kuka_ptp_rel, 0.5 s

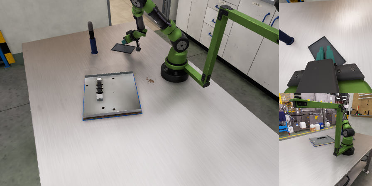R joints 18 40 -53 140 -6 -46 55, 152 -405 54, 22 -75 -62, -96 -30 1, 11. Camera 634 802 752, -33 -66 -67, -90 44 0

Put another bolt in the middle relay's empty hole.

PTP_REL {A1 -13.08, A2 8.77, A3 -3.10, A4 -1.62, A5 22.03, A6 10.73, A7 -0.39}
